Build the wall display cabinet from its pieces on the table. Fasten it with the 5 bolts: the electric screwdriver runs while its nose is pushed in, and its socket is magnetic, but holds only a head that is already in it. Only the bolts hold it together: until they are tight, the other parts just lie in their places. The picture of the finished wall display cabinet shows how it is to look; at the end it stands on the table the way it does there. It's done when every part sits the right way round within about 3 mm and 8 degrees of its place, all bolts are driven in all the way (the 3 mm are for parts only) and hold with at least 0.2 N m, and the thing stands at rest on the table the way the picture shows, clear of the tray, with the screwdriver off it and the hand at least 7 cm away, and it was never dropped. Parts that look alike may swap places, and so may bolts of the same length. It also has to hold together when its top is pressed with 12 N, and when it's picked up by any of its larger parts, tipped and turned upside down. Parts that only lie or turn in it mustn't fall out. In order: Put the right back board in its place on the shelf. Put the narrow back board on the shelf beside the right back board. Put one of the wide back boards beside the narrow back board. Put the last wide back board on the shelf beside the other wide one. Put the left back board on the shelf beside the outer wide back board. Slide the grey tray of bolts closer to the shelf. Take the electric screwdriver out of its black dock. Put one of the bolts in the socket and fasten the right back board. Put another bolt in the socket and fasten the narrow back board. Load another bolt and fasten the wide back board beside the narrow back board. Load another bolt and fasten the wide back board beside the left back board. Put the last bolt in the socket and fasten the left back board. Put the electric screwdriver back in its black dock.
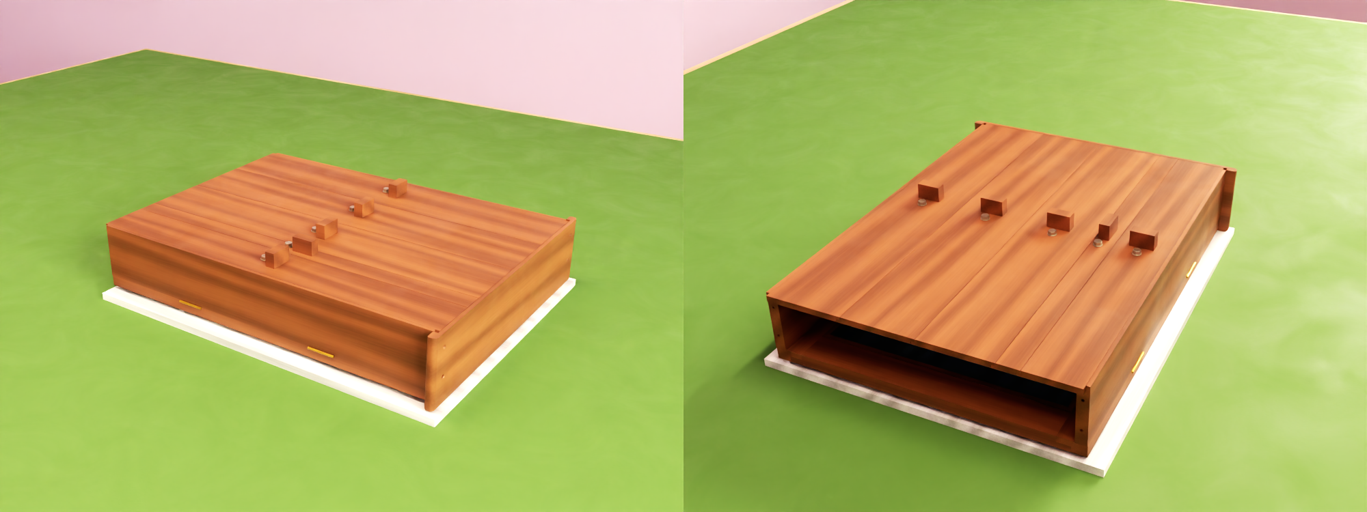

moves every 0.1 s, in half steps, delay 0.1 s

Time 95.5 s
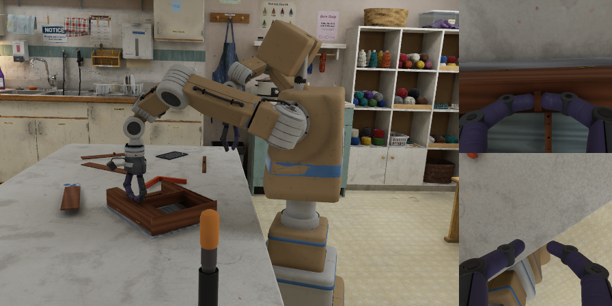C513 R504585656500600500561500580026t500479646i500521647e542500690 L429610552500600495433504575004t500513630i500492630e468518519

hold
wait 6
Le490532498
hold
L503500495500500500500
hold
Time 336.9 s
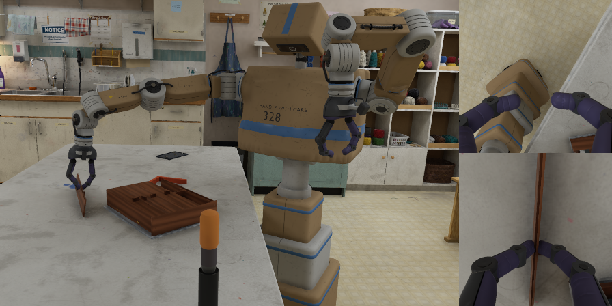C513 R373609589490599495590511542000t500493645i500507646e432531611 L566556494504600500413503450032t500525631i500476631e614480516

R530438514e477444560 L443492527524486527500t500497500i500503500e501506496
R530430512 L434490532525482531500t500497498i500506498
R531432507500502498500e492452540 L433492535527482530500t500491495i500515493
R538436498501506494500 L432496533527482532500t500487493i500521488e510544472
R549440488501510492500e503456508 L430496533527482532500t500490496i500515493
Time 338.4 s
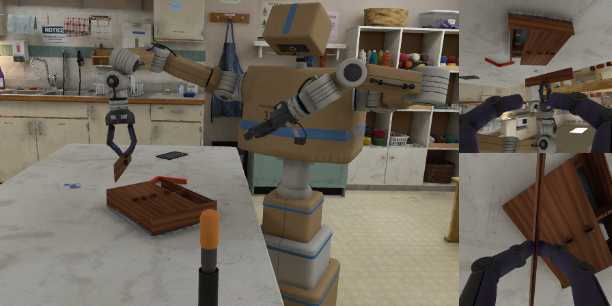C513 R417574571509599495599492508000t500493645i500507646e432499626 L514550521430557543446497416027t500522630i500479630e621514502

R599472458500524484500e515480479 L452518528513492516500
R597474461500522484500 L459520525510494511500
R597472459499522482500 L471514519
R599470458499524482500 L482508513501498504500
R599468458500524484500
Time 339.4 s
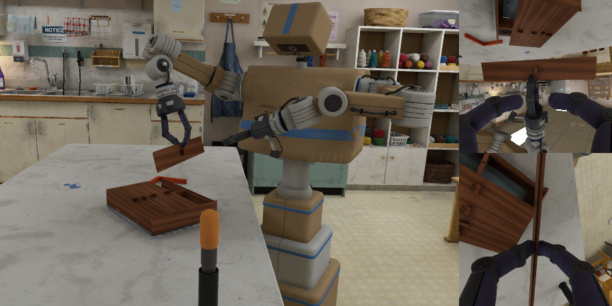C513 R465560549531594485588466467000t500493645i500507646e437494616 L500555528421543543452500412027t500522630i500479630e614525502

R581478463500518486500
R561482474498514488500
R531490489
hold
hold
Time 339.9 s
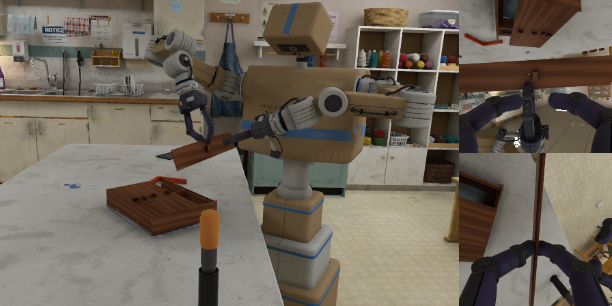C513 R481556541537591480579458455000t500493645i500507646e440495609 L500555528421543543452500412027t500522630i500479630e614525502

R502498502 L502498502
hold
hold
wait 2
B499499498
B496495490
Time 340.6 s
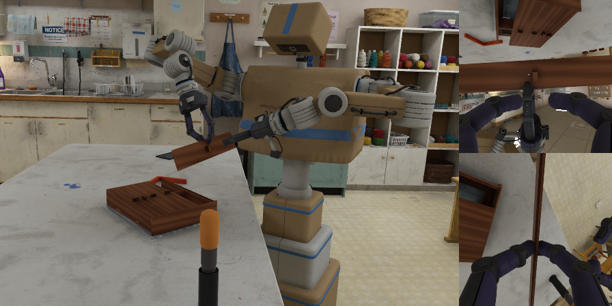C513 R482556541537591480579457455000t500493645i500507646e440495609 L500555528421543543452500412027t500522630i500479630e614525502

B492490477
B488484465
B483478453
B479474443
B476471435
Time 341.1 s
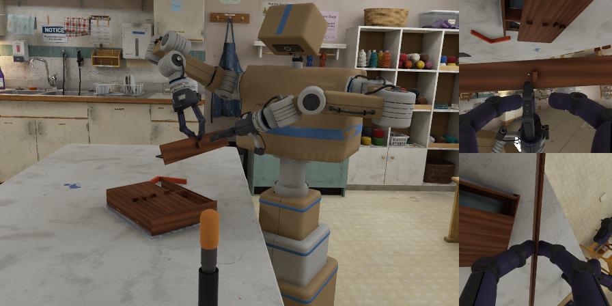C513 R472556557535591476574458448000t500493645i500507646e437495630 L489555542425543551443500418027t500522630i500479630e599525505

B473468428
B471466424
B470465422
B470465422
B471465424
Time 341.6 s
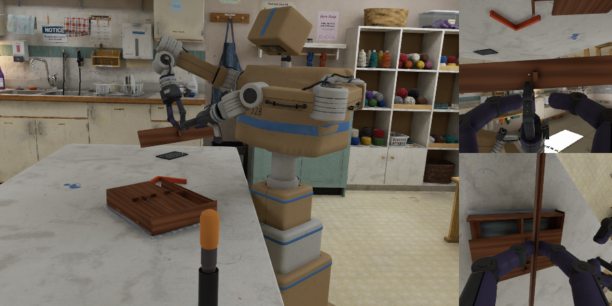C513 R454556605528590468558457430000t500493645i500507646e439495683 L466555586442543569424500435027t500522630i500479630e563525520

B473467428
B476471436
B479474443
B484480456
B488485466
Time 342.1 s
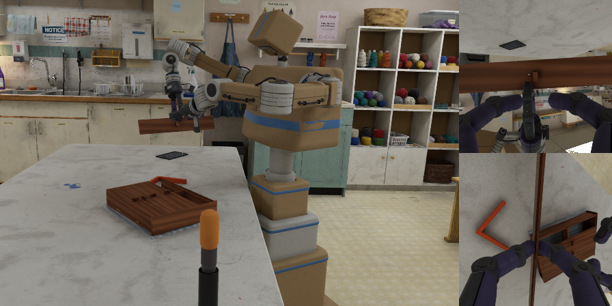C513 R448556653519590462539457418000t500493645i500507646e453495732 L456555631460543581410500456027t500522630i500479630e533525544

B492490479
hold
Ri500460470
hold
hold
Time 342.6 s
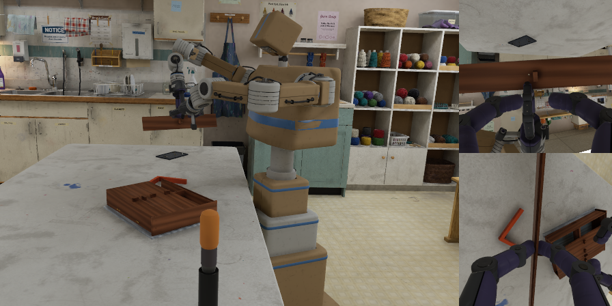C513 R449556665516590461533457416000t500493645i500507646e459495745 L455555644466543584407500462027t500522630i500479630e526526551

hold
hold
hold
hold
hold
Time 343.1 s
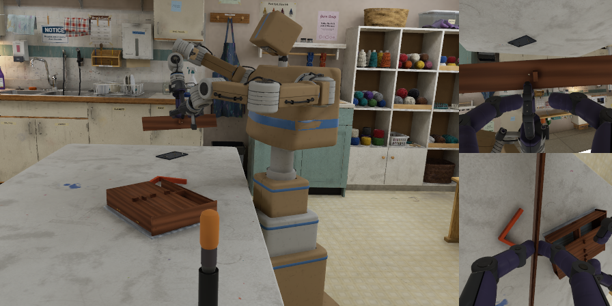C513 R449556665516590461533457416000t500493645i500507646e459495745 L455555644466543584407500462027t500522630i500479630e526525551

hold
hold
hold
hold
hold
hold
hold
hold
hold
hold
hold
hold
hold
hold
hold
hold
hold
hold
hold
hold
hold
hold
hold
hold
Ri500460469
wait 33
L499500508
L492512530504500499500
L483522547506500499500
L478526554506500501500
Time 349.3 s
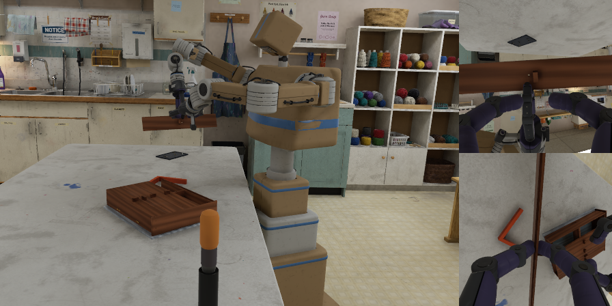C513 R449556665516591461533458416000t500493645i500507646e459495745 L454556646466542584407501462027t500522630i500479630e525527553

L477522550504500501500
L484516539504500499500
L489512532
L494508525
L497506519
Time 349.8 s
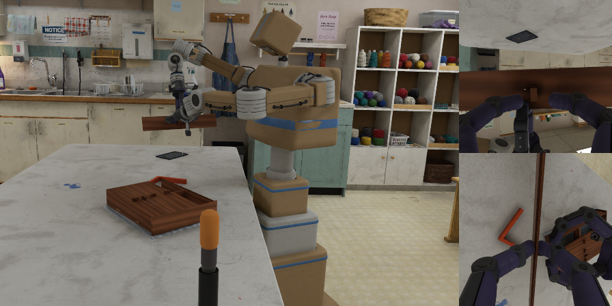C513 R449556665516591461533457416000t500493645i500507646e459495745 L448562658467539586407503463027t500522630i500479630e518532563

L499502508
L500500502
Rt500524486
hold
L504496499
hold
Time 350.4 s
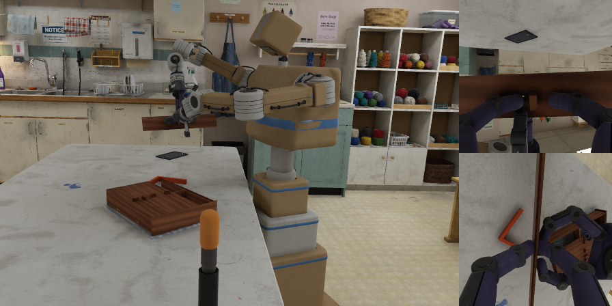C513 R449556665516590461533457416000t500493645i500507646e459495745 L447563661467539586407503463027t500522630i500479630e516533565

hold
Lt500494500i500505500
hold
Lt500495500
Lt500497500i500505500
Lt500498500i500505500
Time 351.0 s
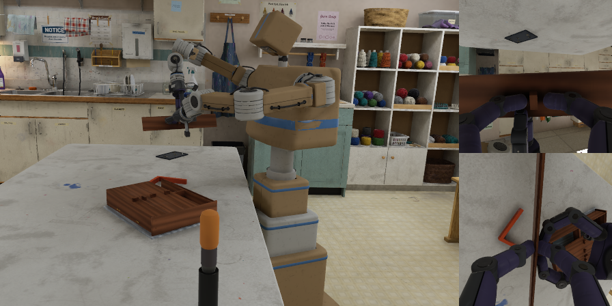C513 R449556665516590461533457416000t500493645i500507646e459495745 L447563661467539586407503463017t500516630i500483630e516533565

Lt500497500i500505500
Lt500497500i500505500
Lt500496500i500500501
Lt500496500i500499500
Rt500525485 Lt500496500
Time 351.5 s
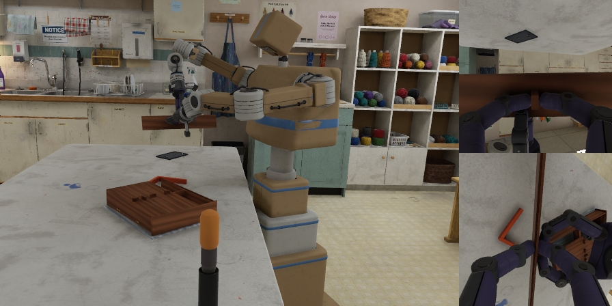C513 R449556665516590461533457416000t500493645i500507646e459495745 L447563661467539586407503463007t500512630i500488631e516533565

Lt500496500
Lt500499498i500505497
Lt500493494i500516491
Lt500488490i500524484
Lt500485489i500524482
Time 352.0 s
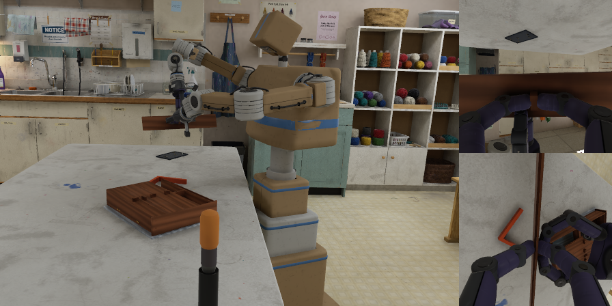C513 R449556665516590461533457416000t500493645i500507646e459495745 L447563661467539586407503463003t500509629i500489630e516533565

Li500524482
Lt500485489
hold
Li500525482
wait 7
Rt500522487i500463473
Rt500510495i500481490
Rt500499500i500501500
Rt500498500i500502500
Rt500496500i500504500
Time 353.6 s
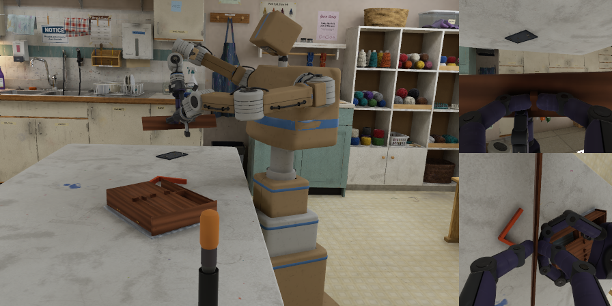C513 R449556665516590461533457416000t500492645i500507646e459495745 L447563661467539586407503463003t500508629i500489630e516533565

Rt500489500i500511500
Rt500489500i500512500
Rt500493500i500508500
Ri500503500
hold
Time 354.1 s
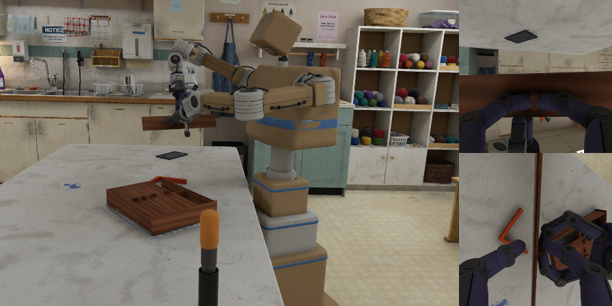C513 R449556665516590461533457416023t500480645i500520646e459495745 L447563661467539586407503463003t500508629i500489630e516533565

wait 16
R502494502
R501486506
R500476510
R498466514
R497460517 L504498497500498500500
R497462519502500500500 L505500493499494496500
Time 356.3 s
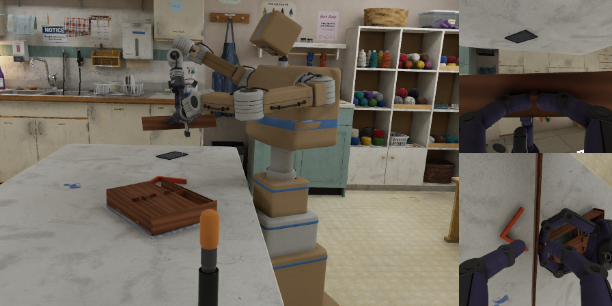C513 R448552667516590460533457416023t500480645i500520646e461493746 L447563661467539586407503463003t500508629i500489630e516533565

R499472520504500501500 L506502485498488490500
R502486528507500505500e515474504 L508506472496480484500
R507502533511500504500 L512510460495472479500
R512516539515498506500e510484502 L514514449492466473500
R513530543519498507500e512482502 L514518445491462469500
